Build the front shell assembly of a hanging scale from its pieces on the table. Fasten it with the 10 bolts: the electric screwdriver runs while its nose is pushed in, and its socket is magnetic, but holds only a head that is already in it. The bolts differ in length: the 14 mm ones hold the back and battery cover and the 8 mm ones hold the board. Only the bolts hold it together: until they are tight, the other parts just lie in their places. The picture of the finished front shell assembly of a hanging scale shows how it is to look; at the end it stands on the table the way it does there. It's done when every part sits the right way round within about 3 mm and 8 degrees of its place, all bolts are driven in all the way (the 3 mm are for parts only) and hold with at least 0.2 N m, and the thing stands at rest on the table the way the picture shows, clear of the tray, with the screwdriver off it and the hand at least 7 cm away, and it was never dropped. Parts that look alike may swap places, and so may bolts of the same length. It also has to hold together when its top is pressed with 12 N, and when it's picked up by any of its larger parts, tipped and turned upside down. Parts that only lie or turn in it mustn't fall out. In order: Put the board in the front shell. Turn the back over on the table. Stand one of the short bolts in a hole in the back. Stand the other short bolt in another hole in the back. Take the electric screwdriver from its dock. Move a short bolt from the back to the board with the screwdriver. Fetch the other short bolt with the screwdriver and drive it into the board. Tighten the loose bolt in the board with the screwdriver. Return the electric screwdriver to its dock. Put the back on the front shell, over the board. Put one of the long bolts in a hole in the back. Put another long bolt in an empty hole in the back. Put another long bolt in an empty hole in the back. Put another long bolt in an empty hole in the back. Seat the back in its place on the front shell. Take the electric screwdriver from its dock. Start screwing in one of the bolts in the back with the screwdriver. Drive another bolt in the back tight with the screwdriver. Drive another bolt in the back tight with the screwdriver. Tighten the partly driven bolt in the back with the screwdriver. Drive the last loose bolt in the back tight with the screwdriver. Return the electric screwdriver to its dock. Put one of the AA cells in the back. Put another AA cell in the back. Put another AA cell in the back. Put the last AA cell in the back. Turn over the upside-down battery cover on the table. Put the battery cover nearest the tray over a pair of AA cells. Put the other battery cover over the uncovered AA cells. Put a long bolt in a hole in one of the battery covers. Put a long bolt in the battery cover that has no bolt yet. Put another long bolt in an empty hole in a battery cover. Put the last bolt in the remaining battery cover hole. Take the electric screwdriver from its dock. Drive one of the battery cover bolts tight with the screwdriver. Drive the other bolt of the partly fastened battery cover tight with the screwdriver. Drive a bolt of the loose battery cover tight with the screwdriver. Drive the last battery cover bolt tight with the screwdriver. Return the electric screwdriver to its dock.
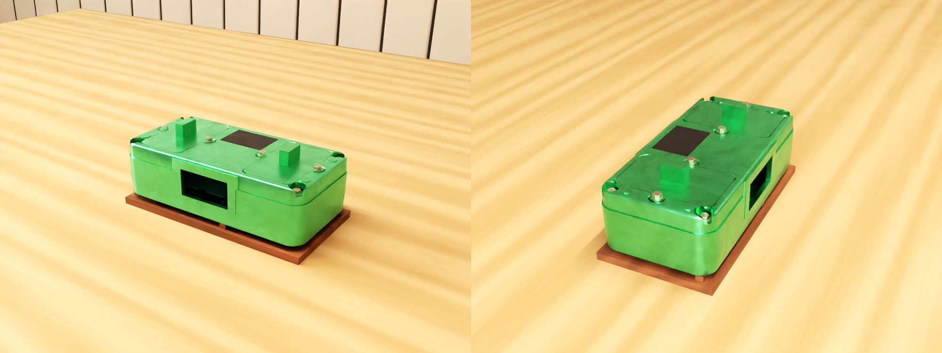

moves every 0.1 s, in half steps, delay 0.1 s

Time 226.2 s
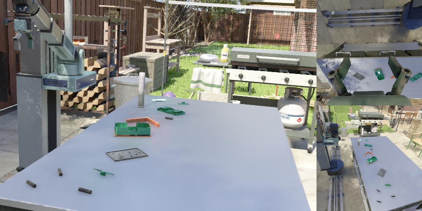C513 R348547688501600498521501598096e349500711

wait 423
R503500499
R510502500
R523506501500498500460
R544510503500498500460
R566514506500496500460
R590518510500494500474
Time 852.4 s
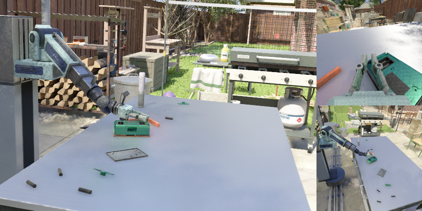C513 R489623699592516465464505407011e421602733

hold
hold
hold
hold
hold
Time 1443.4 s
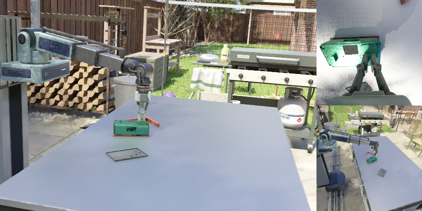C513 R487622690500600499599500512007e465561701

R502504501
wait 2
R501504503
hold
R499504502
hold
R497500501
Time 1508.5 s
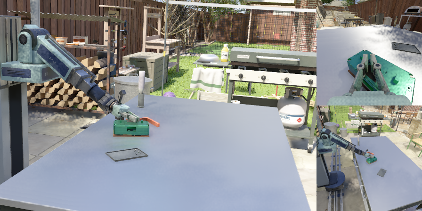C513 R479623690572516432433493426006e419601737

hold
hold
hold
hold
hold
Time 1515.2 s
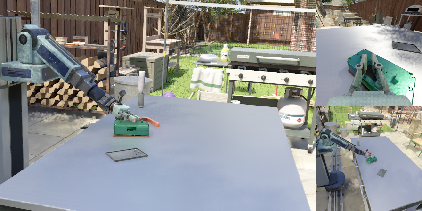C513 R479623690572517433433493426011e419601737

R501480498
R499468497
R500464493501502503500
R500468483506504506500
R502476472511508512500
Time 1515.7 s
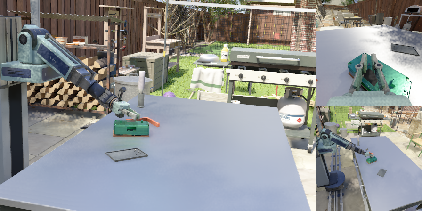C513 R479618690571518432432493427011e419597737

R501488460518510517500
R503496449521512519500
R501502441525514520500
R503506439527516521500
R502510436529516522500
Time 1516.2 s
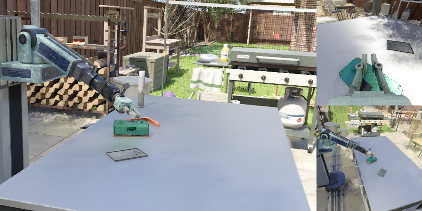C513 R479616680563535431428494431011e423587730

R503512435530516523500
R505518428536518525500
R504522418541522528500
R507526408548524530500
R506528398554526531500
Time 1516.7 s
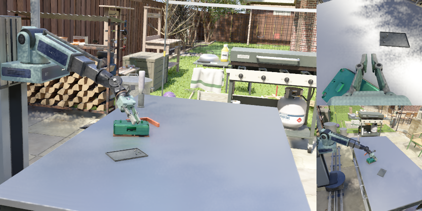C513 R480619664545560434419496441011e433578716

R508530392559528530500
R510528389563528528500
R510528389564528526500
R509528390564528524500
R509526397560526521500
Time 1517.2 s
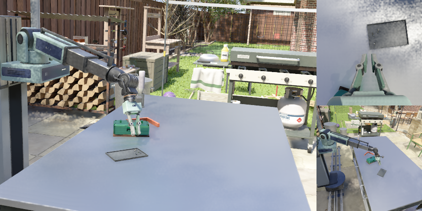C513 R482625641518590460410500457011e452570683

R507522411554524517500
R506516427544520513500
R505512443534516511500
R502510458524512507500
R501508469518508505500
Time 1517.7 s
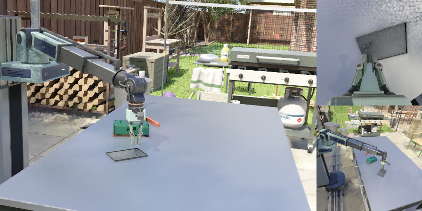C513 R484629624504600492404501472011e464569648

R500506478513506502500
R502504487
R501502491504502501500
hold
hold
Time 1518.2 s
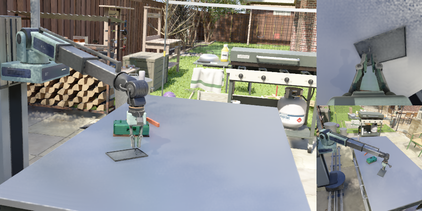C513 R484630621502600500403502475011e466569638

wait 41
R500502493
R501506484
R506512473
R509518470
R507522476
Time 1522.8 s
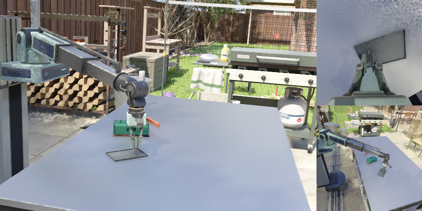C513 R484631618502600500403502475011e467570636

R503526485
R502524494
R501522498499502502500
R500514500
R500510500
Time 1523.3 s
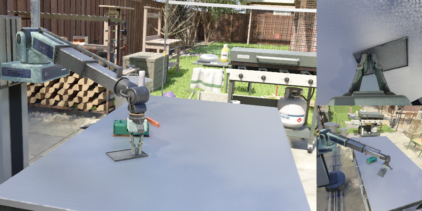C513 R485636615502600500403502475011e468575633

R500506500500500500500
hold
hold
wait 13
R500500500500500500489
hold
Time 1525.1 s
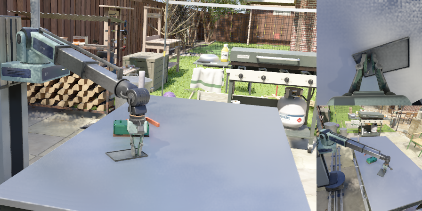C513 R485637615501600499403501476011e468576633

hold
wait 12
R500500500
R499496502
R498494503
R494496508
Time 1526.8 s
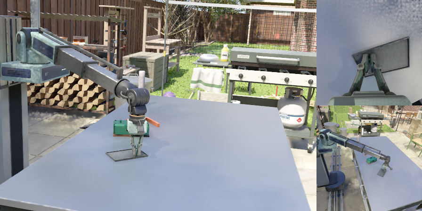C513 R485637615501600500403501476006e468576633

R494500508
R497504505500500500514
R499504502500500500505
hold
hold
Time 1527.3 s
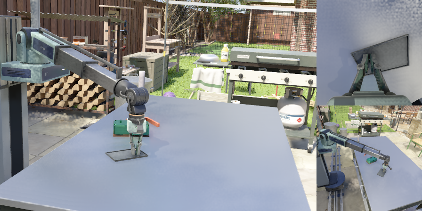C513 R484637616501600499403501476011e467575634

hold
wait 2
R501500498
R501500496
R502500494
R503500492
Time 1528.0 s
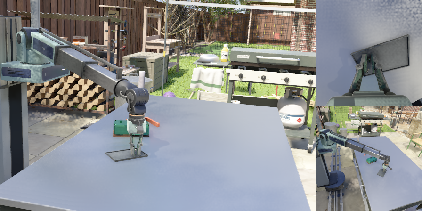C513 R485637616501600499403501476011e468576634

hold
hold
hold
hold
R500502500
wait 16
R500500500500500500489
hold
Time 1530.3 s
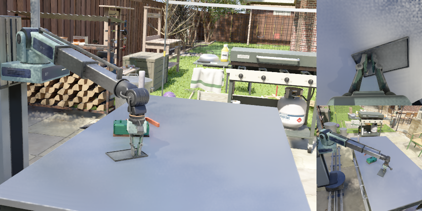C513 R485637615501600499403501476011e468576633

hold
hold
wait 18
R500492500
R500482500
R501468503498500499500
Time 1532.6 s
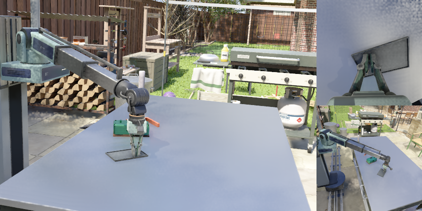C513 R485637615501600500403501476006e468576633

R499458509496502499500
R496456524488506497500
R491458542479510495500
R485460565465516495500
R481460581453520495500
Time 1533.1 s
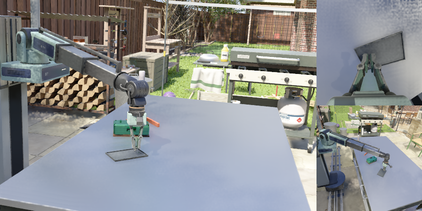C513 R484629618503600494402501478006e466569639

R479462599444524494500
R478464608438526495500
R478466615436528498500
R478466615435528500500
R477468617435528504500
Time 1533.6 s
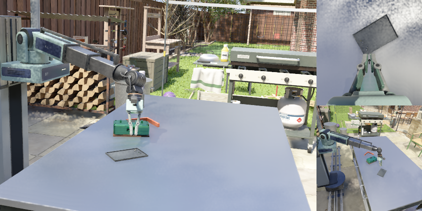C513 R480621638502590457400500495006e460566677

R476470614435528507500
R475472616436528510500
R477472617436528512500
R477474617437528515500
R478476615438528516500
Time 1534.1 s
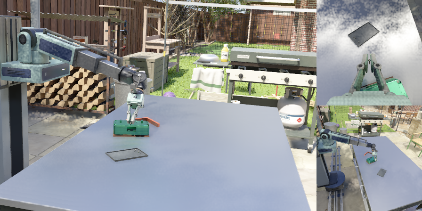C513 R474616663486561422401498516006e461575717

R479482606443528517500
R479490595450524517500
R483500575461520515500
R488512557472516513500
R494522534483512508500
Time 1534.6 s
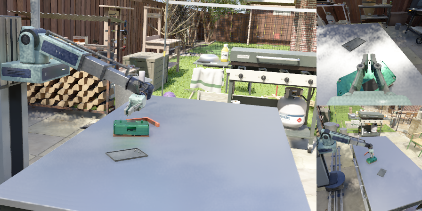C513 R470612684467525409406497534006e467590741

R496530517491506506500
R498530506
R499528502499502502500
R500520500
R500514500
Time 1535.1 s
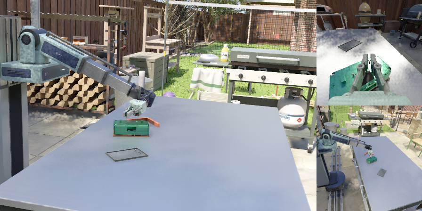C513 R469617689461516409408496539006e469599745

hold
hold
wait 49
R499502502
R498504503
R498506503
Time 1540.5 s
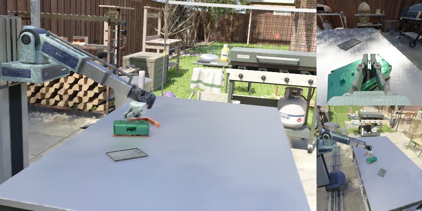C513 R469619689461516409408496539006e469600745

R498506503
hold
R499504502
R499504502
R500504500
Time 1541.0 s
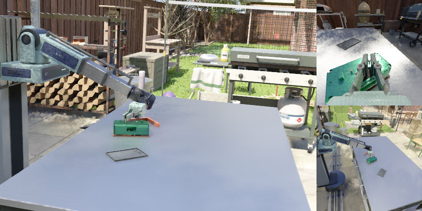C513 R468620689461516409408496539006e469601745

R500504500
R500504500
R500504500
R500504500
R500504500
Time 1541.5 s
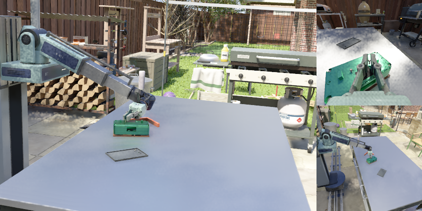C513 R468621689461516409408496539006e469602745

R500504500
R500504500
hold
R500504500
hold
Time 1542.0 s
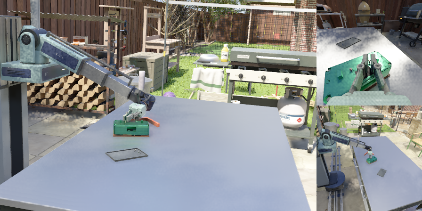C513 R468622689461516409408496539006e469603745

R500504500
R500504500
R500504500
R500504500
hold
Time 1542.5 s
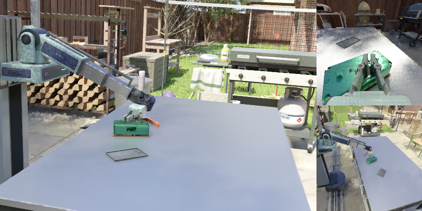C513 R468623689461516409408496539006e469604745

hold
R499502502
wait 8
R496502502
hold
R497502501
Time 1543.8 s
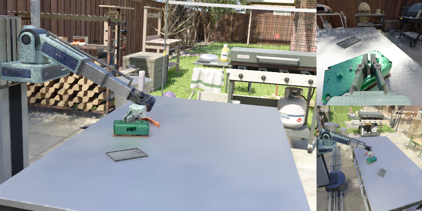C513 R468623690461516409408497539006e469604745

R498504499
R499504497
R501504498
hold
R503504499
R502504501
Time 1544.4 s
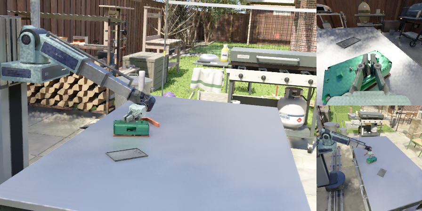C513 R468623689461516409408496539006e469604745

R501504503
hold
R499504502
hold
hold
R500504500
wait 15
R500504500503500499515
R500504500503500499505
hold
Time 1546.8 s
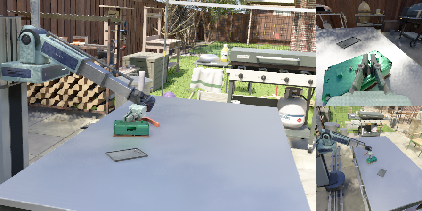C513 R468623689461516409408497539006e469604745

R500500500500500500500
hold
hold
hold
hold
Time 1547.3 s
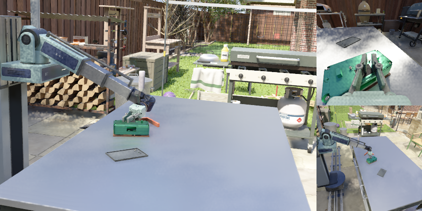C513 R468623690461516409408496539011e469604745

hold
hold
hold
hold
hold
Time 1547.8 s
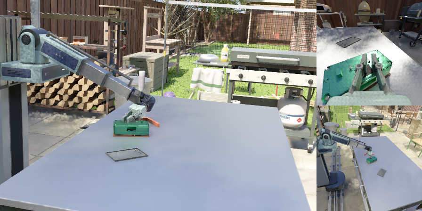C513 R468623690461516409408496539011e469604745

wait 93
R500496500
R500488500
R500480500
R500478500
R500472500
R498460499
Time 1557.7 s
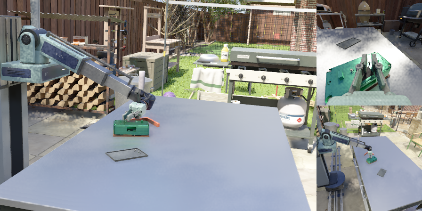C513 R468620690461517409408496539011e469602745

R499452494501502496500
R498452489501504488500
R499460480502510479500
R497476469502516468500
R496492459505524457500
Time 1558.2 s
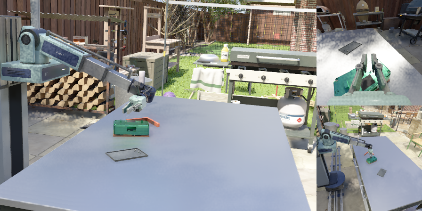C513 R468612687459520411409503542011e469593744

R496508449503530446500
R498520443504538437500
R497528440502544433500
R500532440501548431500
R501534441500550432500
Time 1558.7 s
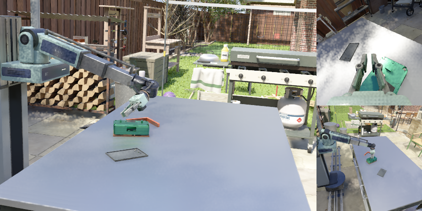C513 R467614676451542424431535563011e473584729

R505534443499552434500
R508532442498556436500
R509530443496558437500
R511528445497560440500
R511524445498562443500
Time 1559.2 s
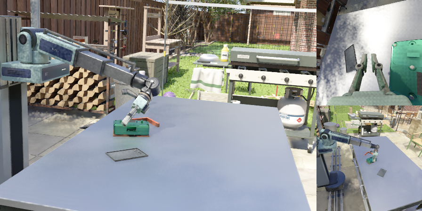C513 R469621664450566444484557581011e476579708

R514522444496564445500
R515520445496566445500
R516516444497566447500
R518512442498568450500
R520508441498570453500
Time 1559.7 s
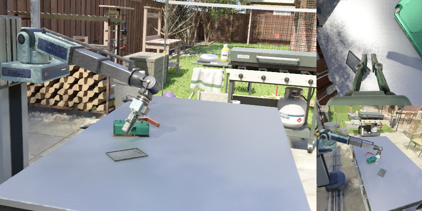C513 R472625653459584465544553573011e476573687

R520506441500572454500
R520502439501572455500
R519498436501572455500
R520496434504574459500
R521494432504574462500
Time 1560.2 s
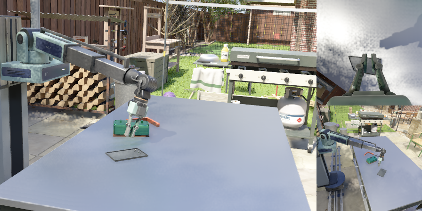C513 R477626640475595484588529537011e473568666

R520494431506572463500
R518494435506568466500
R515498442506558470500
R510504453506548477500
R507514464504536483500
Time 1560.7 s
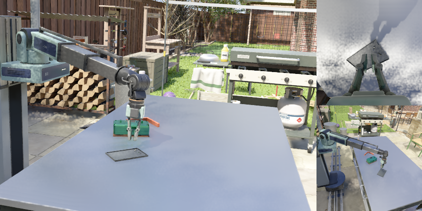C513 R481625626495600496599505490011e467565646

R504520476505524489500
R503524488
R502522494
R501518498
hold
